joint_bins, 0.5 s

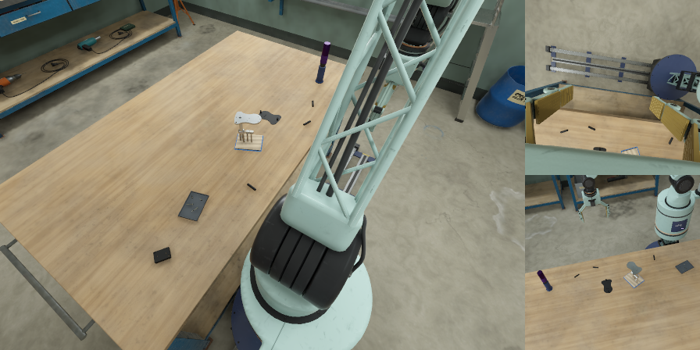R joints 90 32 118 0 30 -90, 35 -654 240, 0 0 -100, 0 100 0, 176. Torso joints 166. Base. Camera 19 149 825, 31 -49 -81, -84 -54 0

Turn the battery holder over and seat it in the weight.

117 122 134 117 143 132 255 128 128 128 128
